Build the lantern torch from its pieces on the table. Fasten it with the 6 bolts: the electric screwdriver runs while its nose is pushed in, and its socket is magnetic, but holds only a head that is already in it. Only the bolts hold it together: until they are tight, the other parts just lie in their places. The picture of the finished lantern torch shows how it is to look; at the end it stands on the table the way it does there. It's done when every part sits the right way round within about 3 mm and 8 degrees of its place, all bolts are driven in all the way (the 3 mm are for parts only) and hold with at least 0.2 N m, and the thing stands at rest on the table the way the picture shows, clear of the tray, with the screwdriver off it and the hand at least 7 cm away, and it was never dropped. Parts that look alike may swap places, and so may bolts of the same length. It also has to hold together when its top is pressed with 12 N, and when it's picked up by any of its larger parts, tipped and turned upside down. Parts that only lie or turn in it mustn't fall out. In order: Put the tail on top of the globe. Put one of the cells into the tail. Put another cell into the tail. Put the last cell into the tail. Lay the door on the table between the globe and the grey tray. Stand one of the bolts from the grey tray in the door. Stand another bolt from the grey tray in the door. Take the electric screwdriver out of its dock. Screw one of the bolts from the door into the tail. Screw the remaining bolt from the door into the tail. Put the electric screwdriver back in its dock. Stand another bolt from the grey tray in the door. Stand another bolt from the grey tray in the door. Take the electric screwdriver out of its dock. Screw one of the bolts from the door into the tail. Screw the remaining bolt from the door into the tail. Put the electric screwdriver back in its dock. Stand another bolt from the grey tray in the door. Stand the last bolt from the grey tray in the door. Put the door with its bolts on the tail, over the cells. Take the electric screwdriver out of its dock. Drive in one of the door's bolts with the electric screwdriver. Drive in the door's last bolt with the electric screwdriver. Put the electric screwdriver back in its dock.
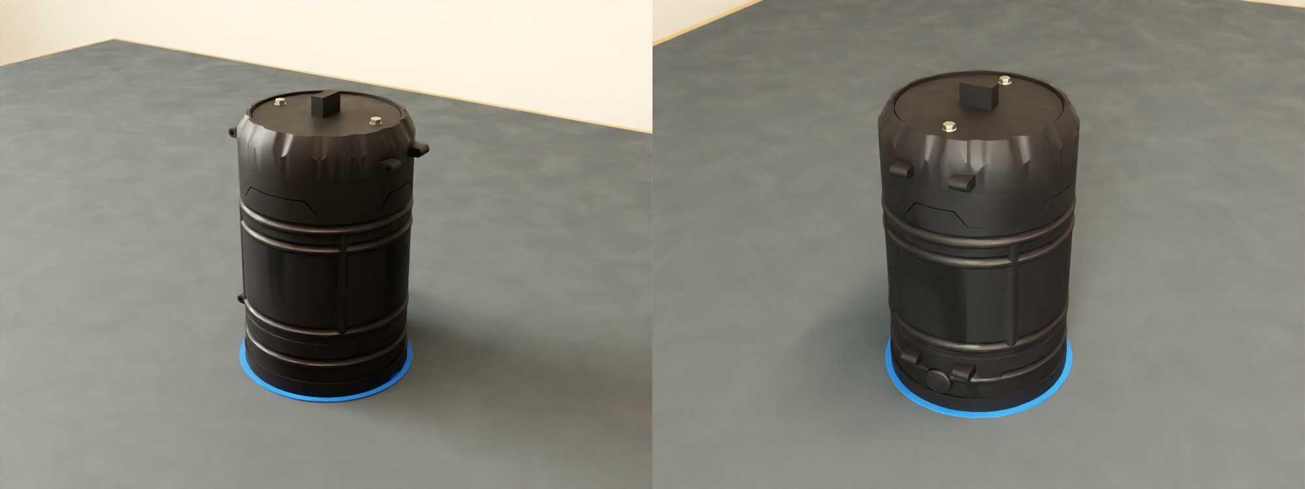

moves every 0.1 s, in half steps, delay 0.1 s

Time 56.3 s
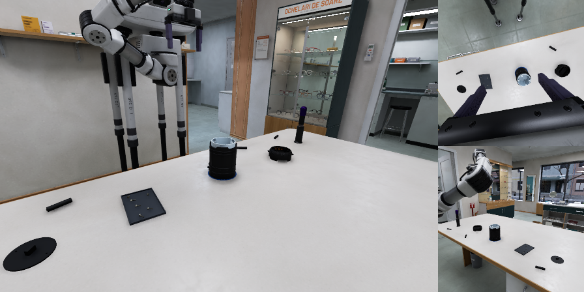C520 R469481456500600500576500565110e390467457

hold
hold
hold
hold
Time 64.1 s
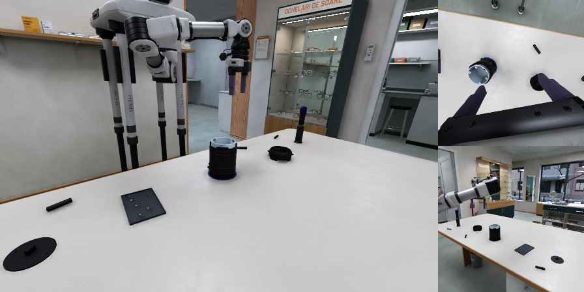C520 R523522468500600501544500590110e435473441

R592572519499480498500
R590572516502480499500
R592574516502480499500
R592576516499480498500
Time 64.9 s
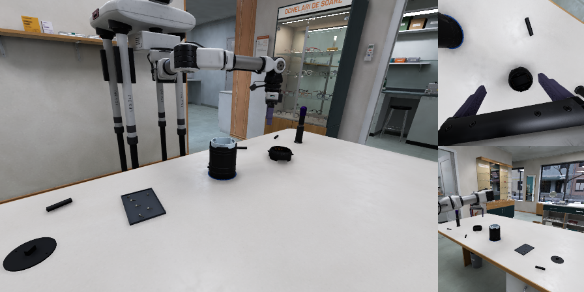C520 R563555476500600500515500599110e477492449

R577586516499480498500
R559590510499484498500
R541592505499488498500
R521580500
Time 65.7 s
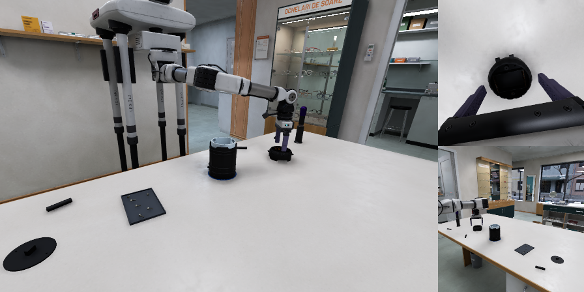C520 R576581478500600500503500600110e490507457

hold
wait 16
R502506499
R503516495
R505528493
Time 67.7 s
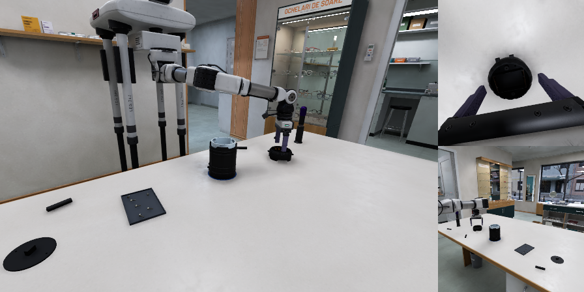C520 R576582478501600500503500600110e490507457

R506536495
R503538497
R502536499
R502528499
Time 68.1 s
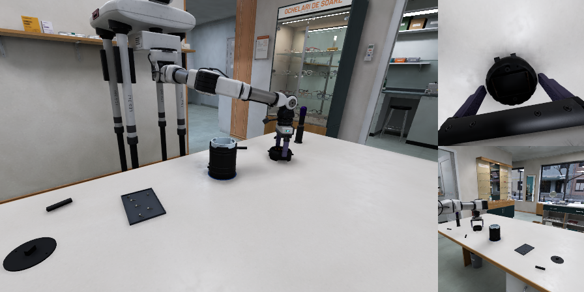C520 R577589477500600500503500600110e491511459

R500514500
R499504498
hold
R500500500500500500460
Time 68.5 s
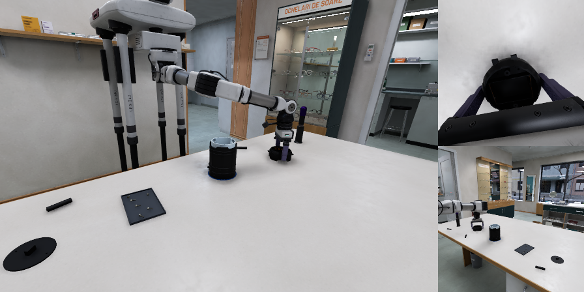C520 R577592477501600500503500600110e491512459

R500500500500500500460
R500500500500500500460
R500500500500502500490
R500500500500502500490
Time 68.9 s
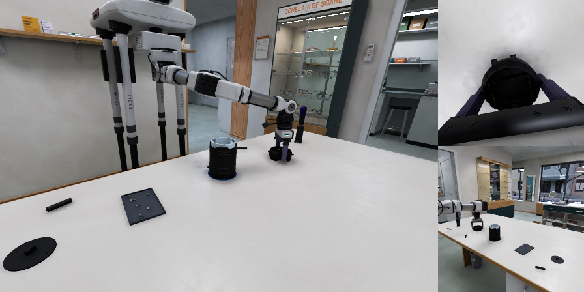C520 R577592477501600500503500600104e491512459

R500500500500500500490
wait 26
R500498500
R497480500500502500500
R493458498500508500500
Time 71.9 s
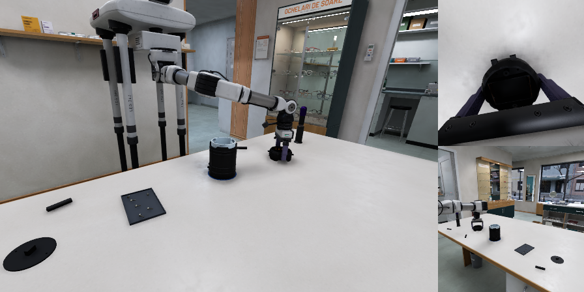C520 R577592477501600500503500600104e491512459

R478438487500532500500
R462432477500556500500
R449434468501574502500
R446440464503580500500
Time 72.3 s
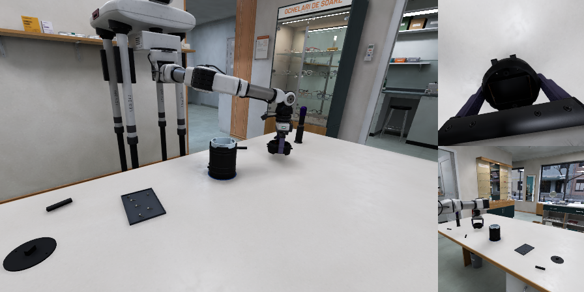C520 R572580474501600499530500595104e483504452

R445444463500582500500
R445444463500582500500
R445444463501582502500
R445446463501582502500
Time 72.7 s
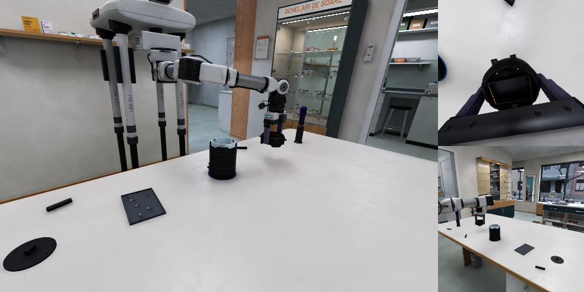C520 R561568467501600500577499563104e471497445

R443450464501582502500
R443450464500582500500
R442456463500582500500
R441460461500582500500
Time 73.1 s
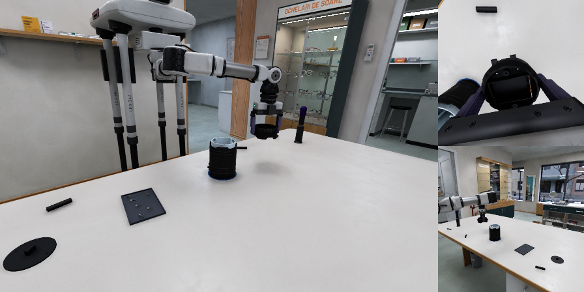C520 R549558459501600500599499510104e459490441

R438466461501582502500
R437468459501582502500
R435474458501582502500
R434478456500582500500
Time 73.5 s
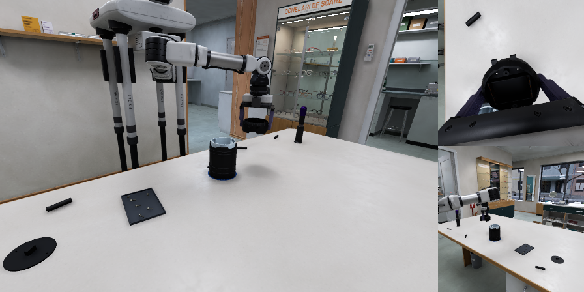C520 R538552452500600500592500460104e448485439

R433484455498582501500
R430490455498582501500
R430494455500582500500
R427496454500582500500
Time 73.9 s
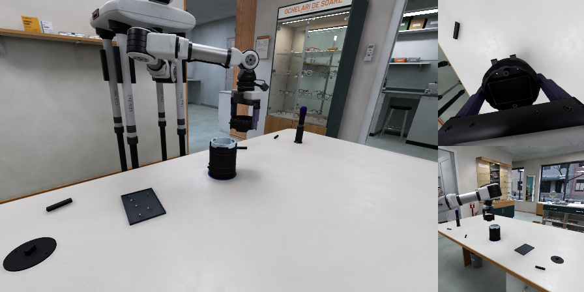C520 R525548443500600500555500416104e434480439

R428504456501578502500
R434514459501572502500
R457528474500550500500
R478536487500524500500
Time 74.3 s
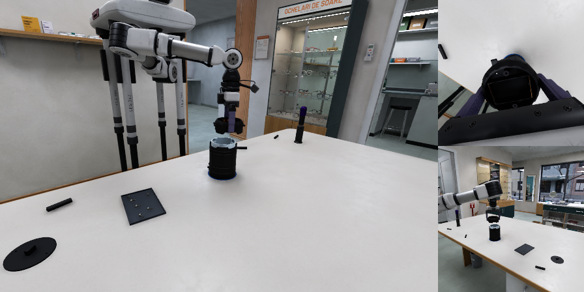C520 R510549434500600501503501400104e421478440

R495530497500508500500
hold
hold
hold
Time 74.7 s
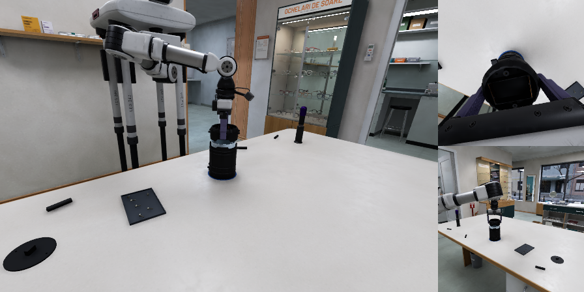C520 R508555433500600501491501400104e418480440

hold
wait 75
R498502501
R498506501
R498510501
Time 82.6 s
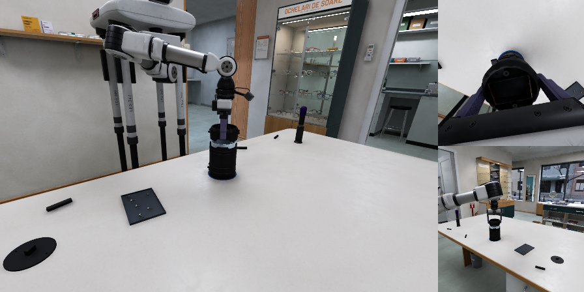C520 R507555433500600501491501400104e418480440

R498512501
R500512500
R500510500
R500510500
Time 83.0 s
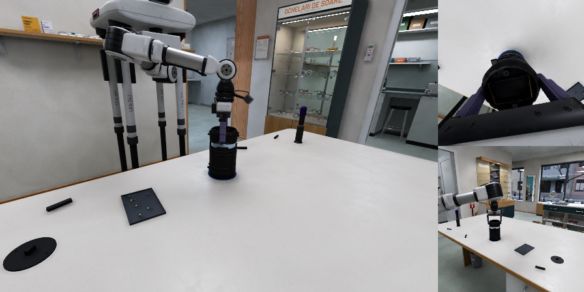C520 R507557433500600501491501400104e418481440

R500510500
R500510500
R501510502
R501512502
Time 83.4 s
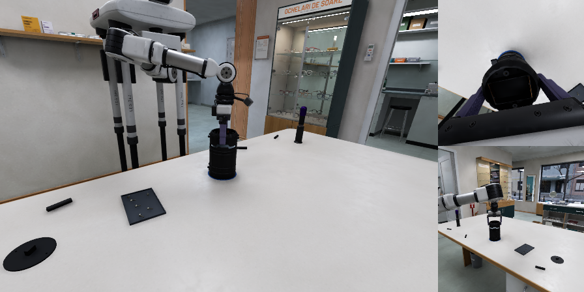C520 R507560433500600501491501400104e419482440

R500512500
R499510498
R500506500
R500504500
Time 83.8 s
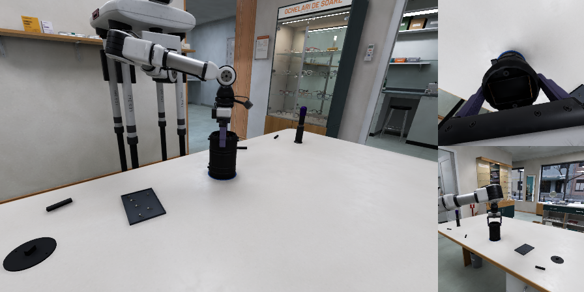C520 R507562433500600500491500400104e419483439

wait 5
R500504500500500500514
hold
hold
hold
hold
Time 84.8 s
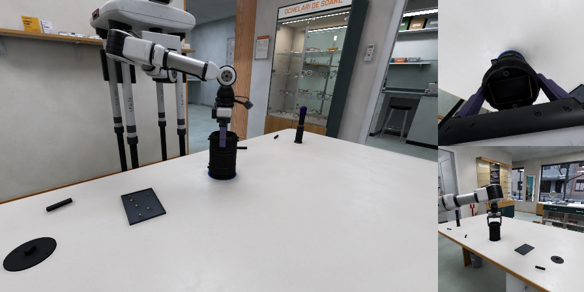C520 R507562433499600500491500400109e419483439

hold
hold
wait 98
R500496500
R498478501
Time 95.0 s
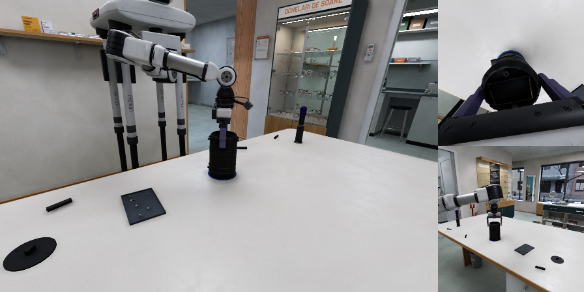C520 R507562433500600500491500400110e419483439

R500456503
R508438525500498500500
R520436554500496500500
R530450582
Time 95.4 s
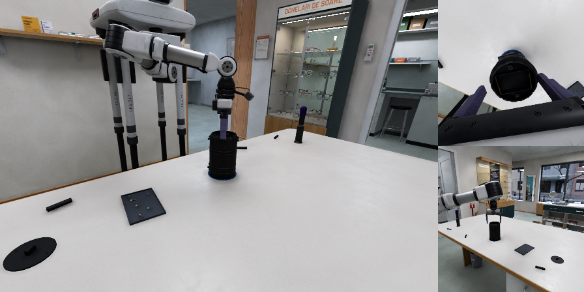C520 R509551438500600500492500400110e420477441

R537468599500496500500
R541484610
R541496610502496499500
R541514607502496499500
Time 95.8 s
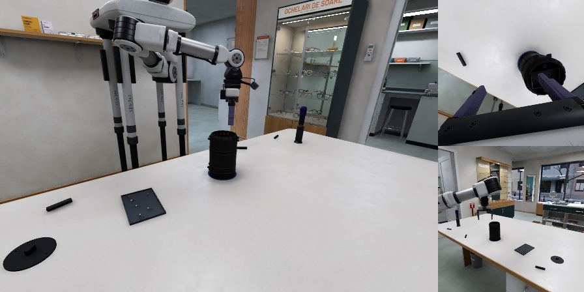C520 R516547456500600500494500400110e426473441

R540530603500496500500
R539544598500496500500
R537554592501496502460
R537566587502496499460
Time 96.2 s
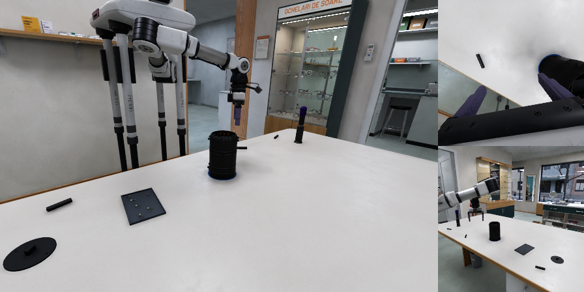C520 R524553477500600500497500400110e441473441

R534576584502496499460
R532580583502496499460
R529580580500496500460
R524580571500498500460
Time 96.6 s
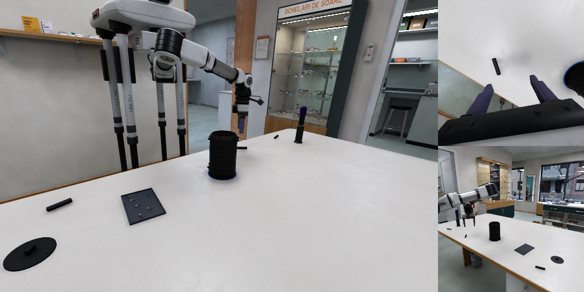C520 R530569494500600501500501400071e458480443

R520580557500498500460
R510570533500498500468
R505556515
R500530503
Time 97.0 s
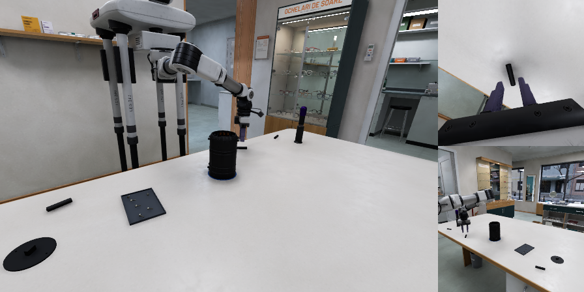C520 R534585504499600500501500400029e473491447

R500510500
R502500499
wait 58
R500502500
R500516503
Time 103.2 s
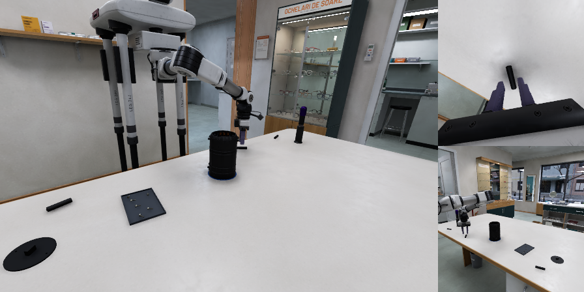C520 R534587504499600500501500400029e473492447

R500532503
R500538500
R499534498
R499520498
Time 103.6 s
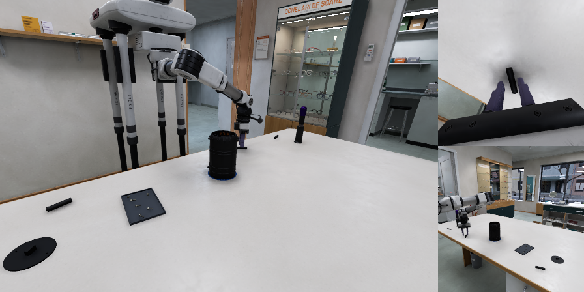C520 R534592504499600500501500400029e475496447

R500508500
hold
R500500500502502499497
hold
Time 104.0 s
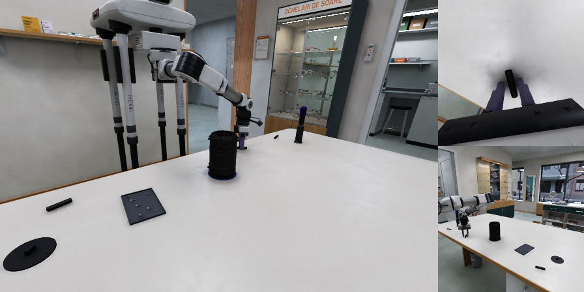C520 R534594504499600500501500400029e475497447

R500500500500500500500
hold
R500500500500500500497
R500500500500500500497
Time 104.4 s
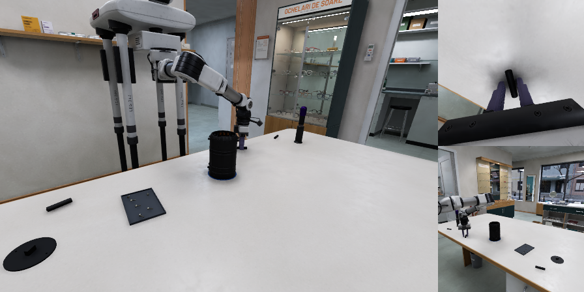C520 R534594504499600501501501400026e475497447

hold
R500500500500500500497
hold
R500500500500500500497
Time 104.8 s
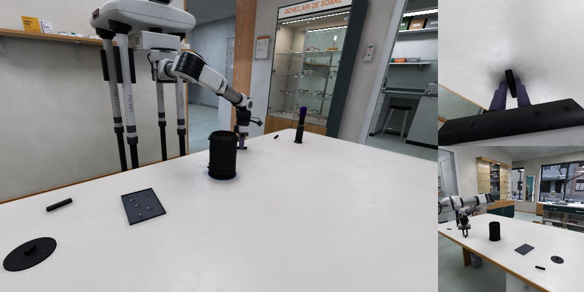C520 R534594504500600501501501400020e475497447

hold
R500500500500500500497
hold
R500500500500500500497
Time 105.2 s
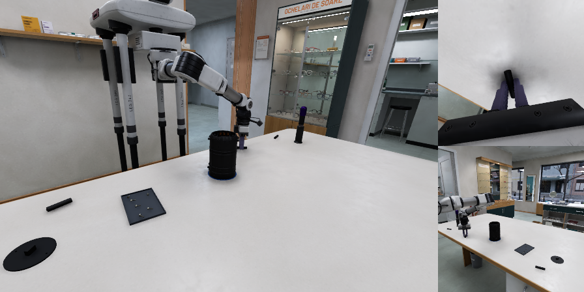C520 R534594504500600501501501400014e475497447

hold
R500500500500500500497
R500500500500500500497
hold
R500500500500500500497
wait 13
R500484497500508500500
R500462494500518500500
R501440476500532500500
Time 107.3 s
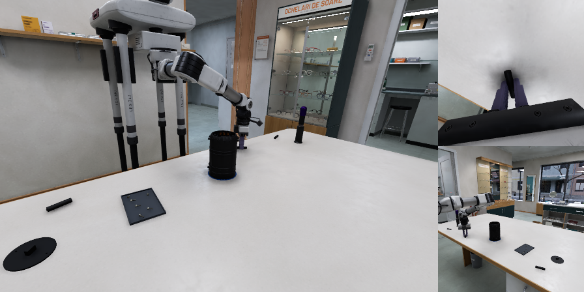C520 R534593504499600501499501400014e474496447

R498428452500544500500e453464482
R499426428500552500500
R500430413500554500500
R501436405500554500500
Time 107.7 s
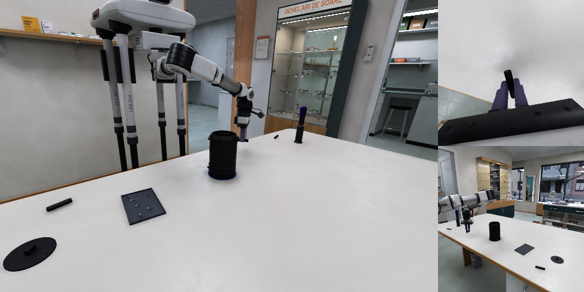C520 R534580495500600501471501404014e466489444

R501440405500554500500
R499440406498554501500
R496440409498554501500
R490440408500554500500
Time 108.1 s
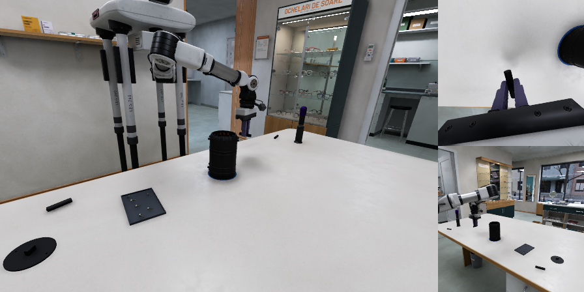C520 R534567476500600501437501422014e454482441

R484442404500556500500
R470446403500558500500
R456450406500558500500
R440458414500558500500e424496497
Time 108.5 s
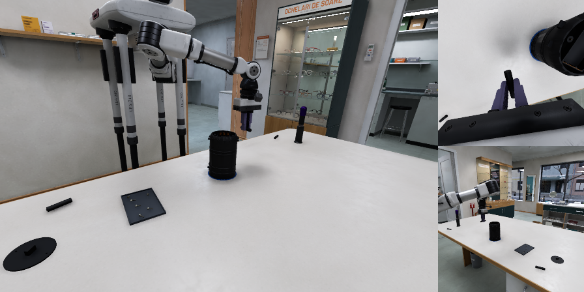C520 R529554454500600501410501457014e440474441

R427466420500556500500e415508496
R416480427501554502500
R415488431498550501500
R436506449498536501500
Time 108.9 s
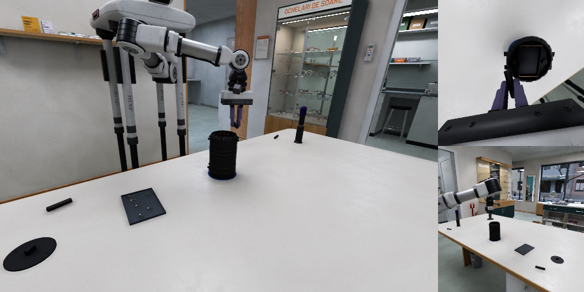C520 R516548440501600501400501491014e426474441

R465528472500520500500
R489532491
hold
hold
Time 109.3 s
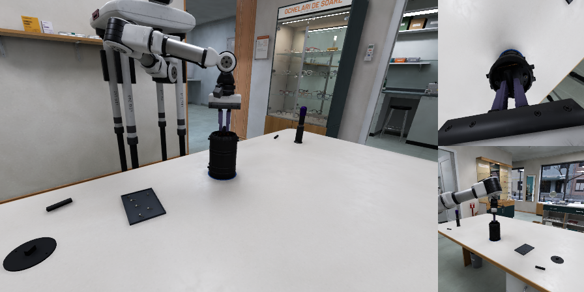C520 R507552433501600501400501508014e419475442

hold
hold
hold
hold
R500500500
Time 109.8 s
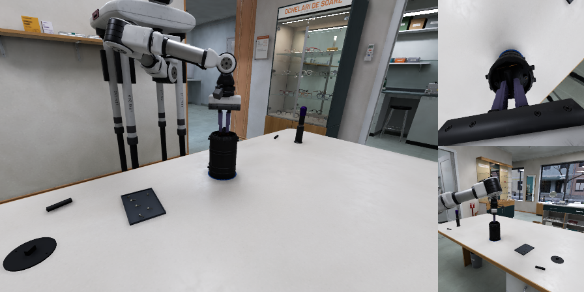C520 R507552433501600501400501508014e419475442

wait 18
R500502500500502500500
hold
R500506500500502500500
R500510500
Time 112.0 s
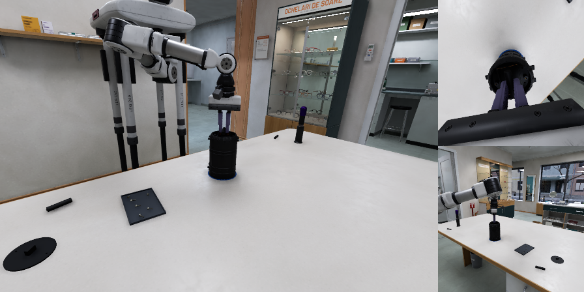C520 R507552433501600501400501509014e419475442

R500516500
R500518500
R501516502
R501514502
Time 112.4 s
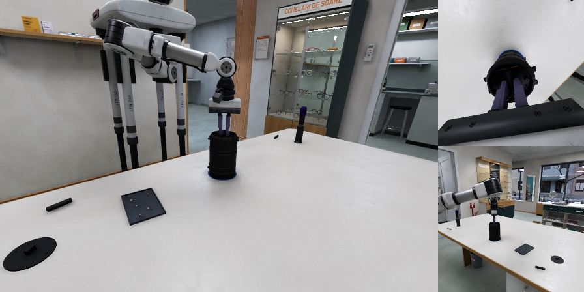C520 R507556433501600501400501509014e419476441

R501510502
R500508500
R500506500
hold
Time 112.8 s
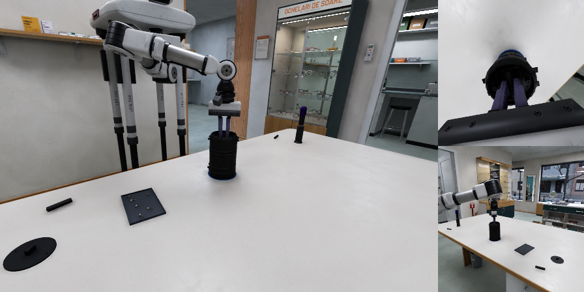C520 R507558433501600501400501509014e419477441

R500504500500500500505
hold
hold
hold
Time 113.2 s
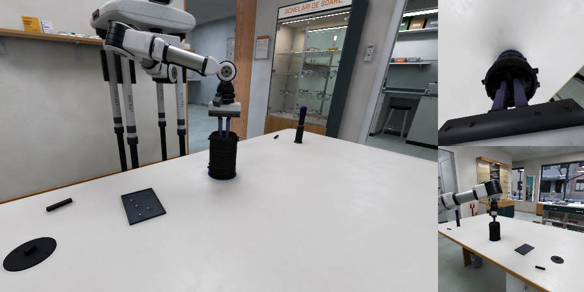C520 R507558433501600501400501509017e419477441

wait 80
R500498500
R499482498500502500500
R497464497500504500500
R480454480500506500500
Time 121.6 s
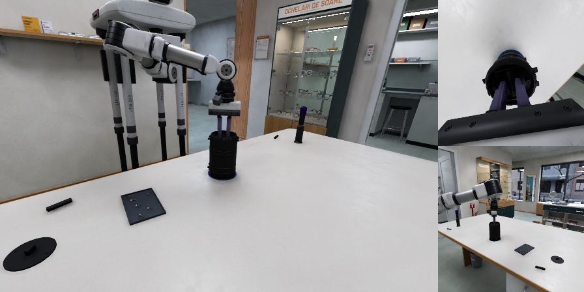C520 R507556433501600501401501510019e419477441

R461458460500510500500
R440470438500512500500
R428480430500510500500
R420486424501510502500
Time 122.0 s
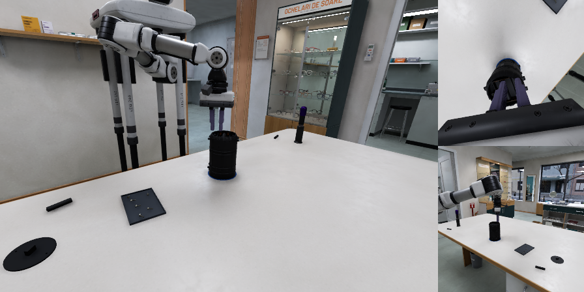C520 R498548424501600500401501517019e413473443

R418486420500512500500e448508513
R418490423500512500500
R415492425500510500500
R412498428498510501500
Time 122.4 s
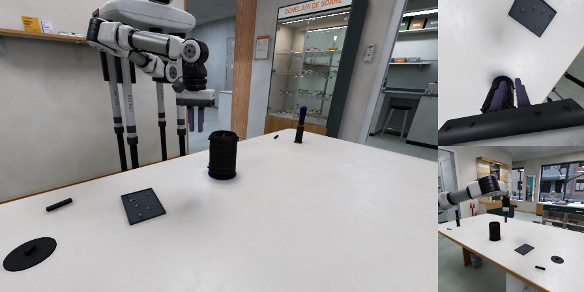C520 R482546408501600501403501524019e402474446

R408502432498512501500
R404508437500512500500
R404512443500512500500
R403522448500512500500
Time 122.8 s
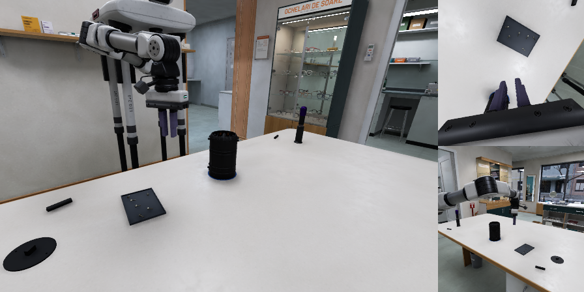C520 R460547393501600501406501533019e391476450

R403528454498512501500
R403536460498512501500
R402540465498510501510
R402544471500510500500
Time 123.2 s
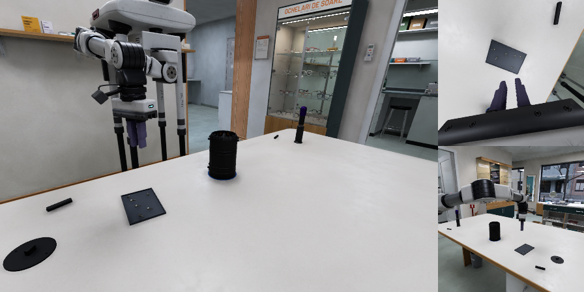C520 R443553385501600500408501540019e385479453

R398544476500512500500
R398548479500512500500
R399548481500512500500
R404548480500510500500
